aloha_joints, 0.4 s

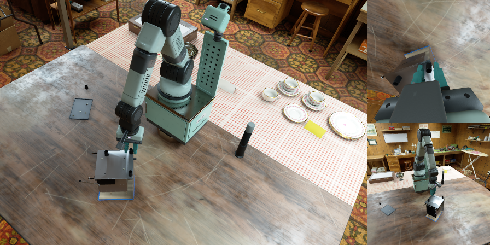R joints -13 23 -5 130 4 27 153, 352 26 206, 0 0 -100, -53 85 0, 26. Camera 862 542 1198, -58 -33 -75, -59 80 10
[-0.225, 0.401, -0.079, 2.275, 0.069, 0.464, 2.678, 0.27]

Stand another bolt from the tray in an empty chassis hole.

[-0.242, 0.303, -0.099, 2.253, 0.054, 0.582, 2.685, 0.23]
